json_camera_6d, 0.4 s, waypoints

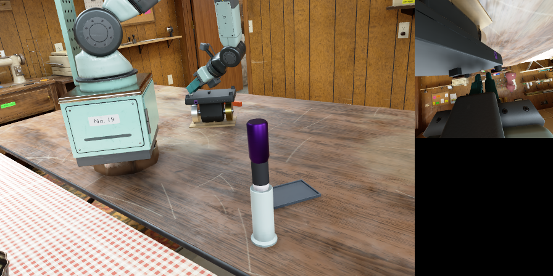R -54 -181 1272, -61 42 67, -58 34 -74, 11. Camera 408, -10 -93 -35
{"arm": {"position": [-0.054, -0.181, 1.272], "rotation": [0.535, 0.844, -0.035, -0.583, 0.339, -0.739], "gripper": 0.011}}

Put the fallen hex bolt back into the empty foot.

{"arm": {"position": [-0.055, -0.174, 1.275], "rotation": [0.535, 0.844, -0.035, -0.583, 0.339, -0.739], "gripper": 0.011}}
